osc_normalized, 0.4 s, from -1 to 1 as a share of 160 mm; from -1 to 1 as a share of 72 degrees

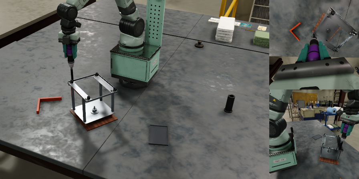R 440 -175 341, 0 0 -100, -21 98 0, 33. Camera 1627 649 1026, -79 -31 -53, -39 92 4

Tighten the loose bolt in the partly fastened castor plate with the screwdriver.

[0.007, -0.008, 0.000, 0.000, 0.000, 0.000, 1.00]
